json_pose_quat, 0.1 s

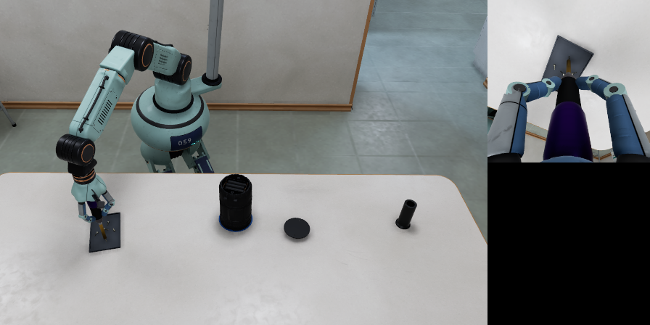R 377 -468 127, -1 0 -100, -42 -91 0, 22, tips 0 -20 145, 16 10 146, -15 9 145. Base. Camera 1341 -573 1109, -62 41 -66, 54 84 1
{"arm": {"position": [0.377, -0.468, 0.127], "rotation": [0.001, -0.976, 0.217, 0.004], "gripper": 0.022, "thumb": [0.000, -0.020, 0.145], "index": [0.016, 0.010, 0.146], "middle": [-0.015, 0.009, 0.145]}, "base": [0.000, 0.000, 0.000]}

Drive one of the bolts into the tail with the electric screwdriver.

{"arm": {"position": [0.380, -0.467, 0.128], "gripper": 0.023, "thumb": [0.002, 0.010, 0.127], "index": [-0.023, -0.013, 0.111], "middle": [0.021, -0.010, 0.114]}}
